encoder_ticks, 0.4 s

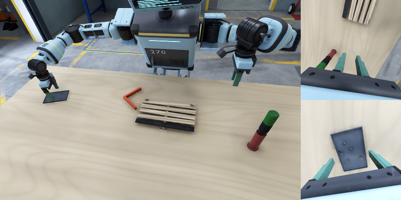R joints 99 88 -81 74 93 -78 -124, 400 -685 40, 0 0 -100, -94 -34 0, 106. L joints 134 66 -76 113 106 -112 -37, 431 342 283, 1 0 -100, -100 -3 -1, 30. Torso joints 353. Base. Camera 1065 166 767, -68 -21 -70, -23 97 -7
3178,3044,1126,2888,3102,1162,635,106,3578,2796,1182,3333,3258,779,1624,30,353,0,0,2048

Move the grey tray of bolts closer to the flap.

3145,3029,1111,2867,3114,1211,625,106,3578,2797,1182,3333,3258,780,1623,30,353,0,0,2048
